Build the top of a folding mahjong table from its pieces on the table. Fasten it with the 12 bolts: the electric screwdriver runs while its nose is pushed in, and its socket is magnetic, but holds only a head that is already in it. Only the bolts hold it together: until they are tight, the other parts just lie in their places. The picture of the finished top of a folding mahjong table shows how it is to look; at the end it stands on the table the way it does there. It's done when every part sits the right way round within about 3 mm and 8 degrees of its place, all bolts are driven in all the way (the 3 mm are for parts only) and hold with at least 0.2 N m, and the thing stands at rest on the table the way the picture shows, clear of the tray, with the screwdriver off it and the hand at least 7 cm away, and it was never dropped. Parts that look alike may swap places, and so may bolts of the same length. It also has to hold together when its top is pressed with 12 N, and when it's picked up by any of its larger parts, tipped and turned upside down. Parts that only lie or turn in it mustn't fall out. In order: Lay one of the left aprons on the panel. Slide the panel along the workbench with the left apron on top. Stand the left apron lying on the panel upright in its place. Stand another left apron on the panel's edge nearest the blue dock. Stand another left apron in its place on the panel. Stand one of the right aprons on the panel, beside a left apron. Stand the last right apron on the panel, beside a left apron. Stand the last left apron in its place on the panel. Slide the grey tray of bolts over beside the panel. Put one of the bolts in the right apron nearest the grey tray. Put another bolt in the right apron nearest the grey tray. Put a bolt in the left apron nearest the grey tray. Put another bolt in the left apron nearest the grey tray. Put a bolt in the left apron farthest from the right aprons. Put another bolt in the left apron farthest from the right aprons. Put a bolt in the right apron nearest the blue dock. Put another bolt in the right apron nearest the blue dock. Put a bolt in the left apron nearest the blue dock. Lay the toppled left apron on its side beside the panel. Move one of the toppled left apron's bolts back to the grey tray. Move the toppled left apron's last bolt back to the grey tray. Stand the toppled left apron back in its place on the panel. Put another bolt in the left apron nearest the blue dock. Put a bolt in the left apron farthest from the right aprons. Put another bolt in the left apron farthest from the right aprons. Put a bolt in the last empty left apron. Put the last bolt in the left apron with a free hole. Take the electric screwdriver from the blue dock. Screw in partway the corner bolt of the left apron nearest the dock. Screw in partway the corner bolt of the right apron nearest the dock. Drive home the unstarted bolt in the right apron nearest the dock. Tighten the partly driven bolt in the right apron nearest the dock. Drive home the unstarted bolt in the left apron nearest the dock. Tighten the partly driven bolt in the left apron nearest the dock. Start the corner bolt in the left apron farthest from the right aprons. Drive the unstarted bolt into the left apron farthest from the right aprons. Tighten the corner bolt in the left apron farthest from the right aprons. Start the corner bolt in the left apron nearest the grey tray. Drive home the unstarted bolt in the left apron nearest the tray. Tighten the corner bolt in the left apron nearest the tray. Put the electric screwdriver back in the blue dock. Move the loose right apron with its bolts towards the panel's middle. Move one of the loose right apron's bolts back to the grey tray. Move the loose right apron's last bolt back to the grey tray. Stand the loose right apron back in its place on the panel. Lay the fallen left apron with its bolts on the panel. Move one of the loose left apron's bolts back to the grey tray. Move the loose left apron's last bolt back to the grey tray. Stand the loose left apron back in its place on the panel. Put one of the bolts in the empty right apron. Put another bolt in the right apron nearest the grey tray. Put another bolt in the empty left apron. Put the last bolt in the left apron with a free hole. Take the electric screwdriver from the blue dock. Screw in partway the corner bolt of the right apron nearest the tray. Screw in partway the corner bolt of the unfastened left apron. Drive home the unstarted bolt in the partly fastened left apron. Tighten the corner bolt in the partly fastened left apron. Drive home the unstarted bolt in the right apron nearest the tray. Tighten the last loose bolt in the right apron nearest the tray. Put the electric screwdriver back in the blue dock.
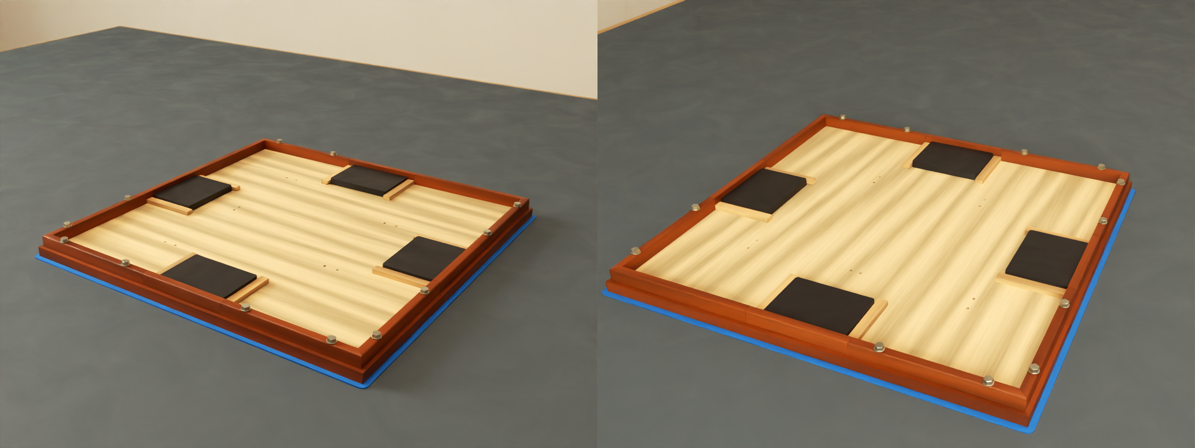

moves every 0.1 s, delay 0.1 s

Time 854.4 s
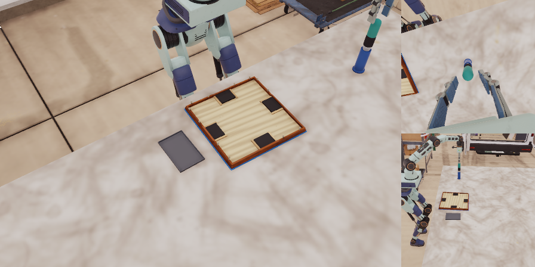C551 R655714553500600500583500556056e570637575

R500529498500500500496
R500533499
R500534500500500500497
R500533500
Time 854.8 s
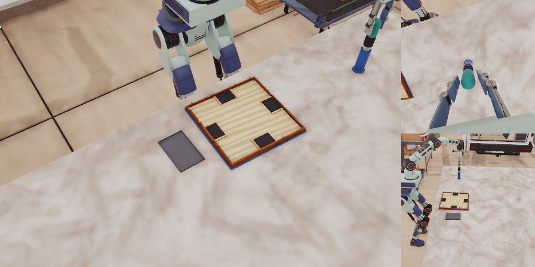C551 R655728553500600500583500556049e571640574

R500530499
R500523499
R500517500500500500497
R500510500
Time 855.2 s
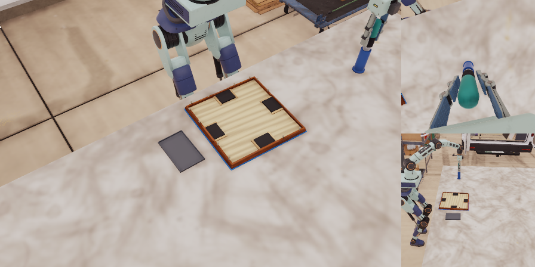C551 R655739552500600500583500556046e573644573

R500506500
R500503500
hold
hold
